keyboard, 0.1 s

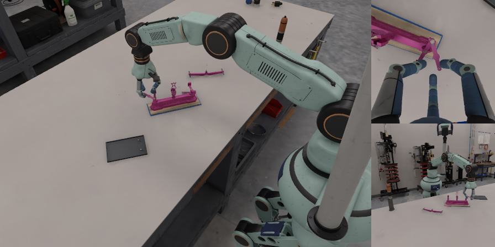R -167 750 898, 0 100 0, -99 0 -15, 32, tips 0 -24 147, 21 12 146, -20 12 146. Base. Camera 836, 0 73 69, 100 1 0

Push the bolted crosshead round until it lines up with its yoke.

> x4
